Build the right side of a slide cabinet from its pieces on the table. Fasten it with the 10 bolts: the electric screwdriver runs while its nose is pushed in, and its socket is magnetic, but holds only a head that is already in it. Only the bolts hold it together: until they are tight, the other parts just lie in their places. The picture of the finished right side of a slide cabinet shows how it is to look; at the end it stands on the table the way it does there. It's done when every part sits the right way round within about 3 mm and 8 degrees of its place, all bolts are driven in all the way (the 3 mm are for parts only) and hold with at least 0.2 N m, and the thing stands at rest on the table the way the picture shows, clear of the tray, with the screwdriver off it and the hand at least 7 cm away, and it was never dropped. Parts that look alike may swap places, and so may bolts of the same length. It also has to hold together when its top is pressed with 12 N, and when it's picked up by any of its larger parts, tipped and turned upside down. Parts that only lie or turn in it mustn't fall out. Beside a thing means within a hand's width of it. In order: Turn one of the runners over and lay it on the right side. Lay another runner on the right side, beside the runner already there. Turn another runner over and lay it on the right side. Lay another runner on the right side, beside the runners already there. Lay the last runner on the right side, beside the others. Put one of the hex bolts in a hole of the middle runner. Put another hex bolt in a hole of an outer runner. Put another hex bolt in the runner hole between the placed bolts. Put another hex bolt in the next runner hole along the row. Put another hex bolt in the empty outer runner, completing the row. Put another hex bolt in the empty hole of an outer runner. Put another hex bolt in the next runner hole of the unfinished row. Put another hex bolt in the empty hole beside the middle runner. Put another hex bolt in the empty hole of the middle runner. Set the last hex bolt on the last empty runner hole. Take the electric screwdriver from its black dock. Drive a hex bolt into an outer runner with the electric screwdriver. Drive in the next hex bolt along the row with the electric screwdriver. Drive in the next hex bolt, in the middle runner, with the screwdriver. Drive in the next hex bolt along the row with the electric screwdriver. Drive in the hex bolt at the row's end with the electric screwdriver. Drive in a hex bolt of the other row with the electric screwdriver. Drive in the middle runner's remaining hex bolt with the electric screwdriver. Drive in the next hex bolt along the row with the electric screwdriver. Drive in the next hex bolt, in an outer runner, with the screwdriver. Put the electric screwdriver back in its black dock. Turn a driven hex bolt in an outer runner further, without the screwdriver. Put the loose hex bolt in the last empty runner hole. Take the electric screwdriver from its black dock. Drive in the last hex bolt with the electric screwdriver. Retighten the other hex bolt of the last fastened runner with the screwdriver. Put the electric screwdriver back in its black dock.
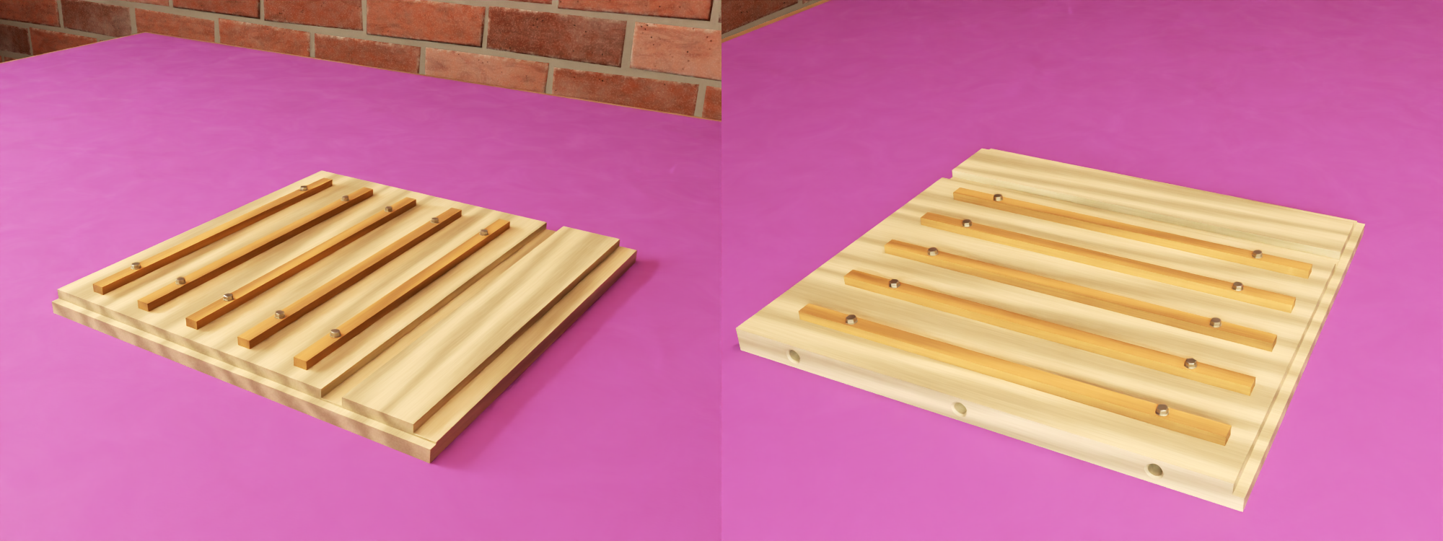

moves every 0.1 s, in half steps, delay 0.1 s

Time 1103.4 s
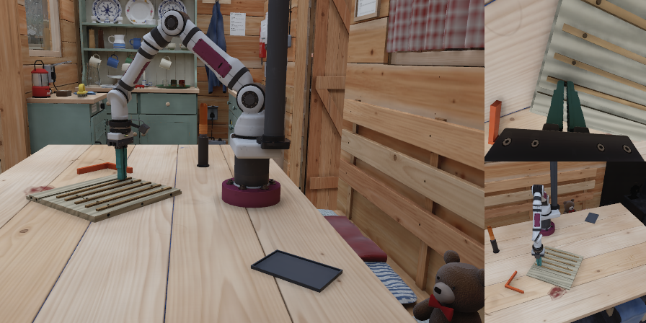C512 R408589588501600500467500406005

hold
hold
hold
hold
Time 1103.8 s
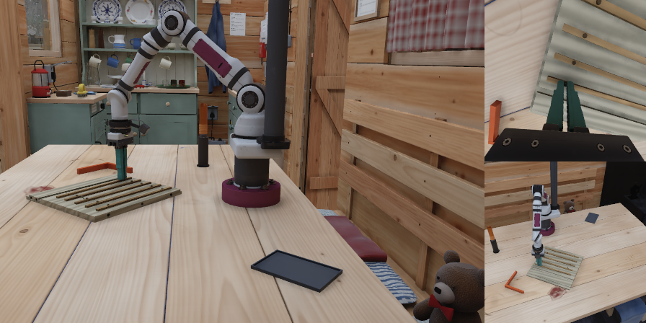C512 R408589588501600500467500406005

hold
hold
hold
R501510497
